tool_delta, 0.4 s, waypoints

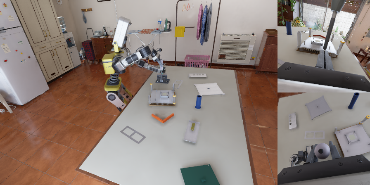R 177 609 1500, 55 82 -15, -27 0 -96, 35. L 168 791 1511, -18 6 -98, -98 -1 18, 2. Base. Camera 873, -5 52 85, 100 9 0

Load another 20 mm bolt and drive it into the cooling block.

R495501505500500500480 L503500500500501500502 B500500500
